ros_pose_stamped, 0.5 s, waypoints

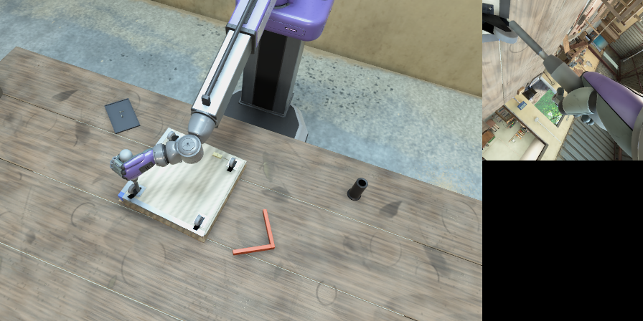R 874 -208 230, -9 -100 -3, 98 -9 -18, 0, tips 35 65 102, 19 32 75, 6 29 74, -8 26 69, -20 27 70. Base. Camera 1275 283 1107, -51 -14 -85, -35 94 5
pose: {position: {x: 0.8736, y: -0.2083, z: 0.2303}, orientation: {x: 0.486, y: 0.529, z: -0.555, w: 0.420}}
gripper: {position: 0.0000}
thumb: {thumb_x: 0.0353, thumb_y: 0.0653, thumb_z: 0.1017}
index: {index_x: 0.0185, index_y: 0.0321, index_z: 0.0745}
middle: {middle_x: 0.0056, middle_y: 0.0291, middle_z: 0.0737}
ring: {ring_x: -0.0083, ring_y: 0.0260, ring_z: 0.0685}
little: {little_x: -0.0195, little_y: 0.0273, little_z: 0.0698}
base: {forward: 0.0000, left: 0.0000, turn_left: 0.000}

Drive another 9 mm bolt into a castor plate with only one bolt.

pose: {position: {x: 0.8739, y: -0.2101, z: 0.2062}, orientation: {x: 0.487, y: 0.532, z: -0.551, w: 0.419}}
gripper: {position: 0.0002}
thumb: {thumb_x: 0.0341, thumb_y: 0.0665, thumb_z: 0.1010}
index: {index_x: 0.0191, index_y: 0.0318, index_z: 0.0730}
middle: {middle_x: 0.0054, middle_y: 0.0290, middle_z: 0.0743}
ring: {ring_x: -0.0093, ring_y: 0.0290, ring_z: 0.0525}
little: {little_x: -0.0168, little_y: 0.0271, little_z: 0.0509}
